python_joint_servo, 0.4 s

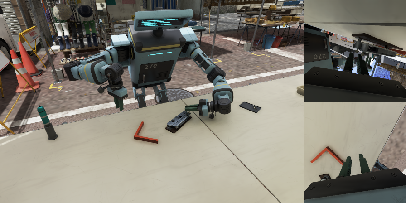R joints 103 68 -67 117 88 -99 108, 447 -348 893, 0 -1 -100, -87 -49 1, 24. L joints 89 21 -66 57 135 -93 83, 504 46 824, -57 -79 -24, 81 -58 -3, 14. Torso joints 356. Base. Camera 1265 -419 1413, -81 26 -52, 32 95 -3
right.servo_j([1.806, 1.184, -1.168, 2.039, 1.527, -1.734, 1.880])
right.gripper.move(0.024)
left.servo_j([1.552, 0.365, -1.157, 0.991, 2.363, -1.619, 1.453])
left.gripper.move(0.014)
torso.move(0.356)
base.move(0.000, 0.000, 0.000)

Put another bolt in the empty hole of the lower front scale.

right.servo_j([1.804, 1.185, -1.169, 2.039, 1.525, -1.731, 1.880])
left.servo_j([1.653, 0.483, -1.206, 1.073, 2.306, -1.694, 1.463])
left.gripper.move(0.018)
